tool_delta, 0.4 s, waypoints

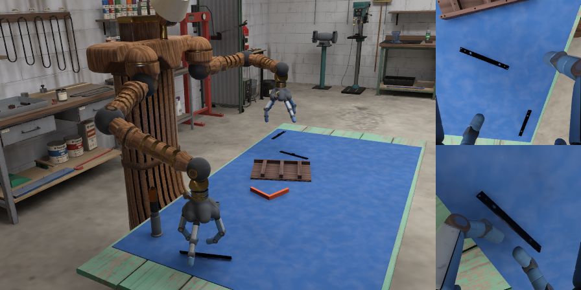R -80 801 1231, 0 100 0, 97 0 -23, 27, tips 0 -23 162, 146 0 157, 0 23 163, -146 0 157. L 344 640 2268, 0 100 0, -92 0 -40, 150, tips 0 88 179, 146 0 158, 0 -81 179, -144 0 159. Base. Camera 866, -1 33 94, 100 3 0

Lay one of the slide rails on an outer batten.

R500500500t500500500i500500501m500500500r501500501 L533493541500500484469t500487500i500500501m500519500r498500499 B500500500
